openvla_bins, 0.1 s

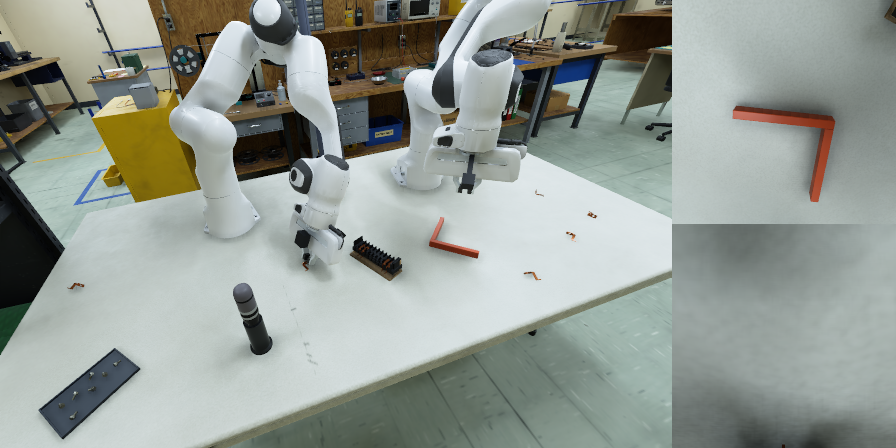R -76 94 873, -28 89 35, 62 45 -64, 13. L 310 -86 745, 7 81 59, -93 -16 34, 12. Camera 1360, -7 -81 -59

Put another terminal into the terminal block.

128 128 128 128 128 128 0 128 128 128 128 128 128 37
